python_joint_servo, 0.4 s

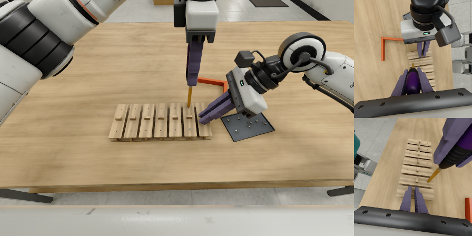R joints 61 51 -58 118 -86 75 -30, 399 -84 45, 0 57 -82, 100 0 0, 11. L joints 92 -1 -64 74 85 -115 -16, 452 -39 163, 0 0 -100, -100 0 0, 31. Torso joints 210. Base. Camera 142 0 408, 58 0 -82, 0 -100 0
right.servo_j([1.063, 0.889, -1.013, 2.056, -1.492, 1.317, -0.521])
right.gripper.move(0.011)
left.servo_j([1.613, -0.018, -1.125, 1.292, 1.481, -2.011, -0.274])
left.gripper.move(0.031)
torso.move(0.210)
base.move(0.000, 0.000, 0.000)

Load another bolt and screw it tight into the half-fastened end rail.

right.servo_j([1.061, 0.888, -1.016, 2.054, -1.495, 1.317, -0.522])
left.servo_j([1.603, -0.013, -1.129, 1.302, 1.477, -2.006, -0.272])
left.gripper.move(0.000)
